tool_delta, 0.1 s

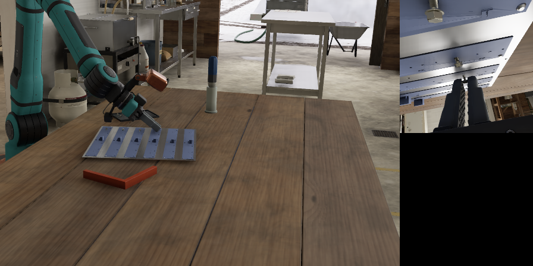R -123 477 1653, 76 64 5, -7 0 100, 6. Base. Camera 502, 1 29 96, 100 -3 0

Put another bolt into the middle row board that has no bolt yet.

R501501501500501500494 B500500500
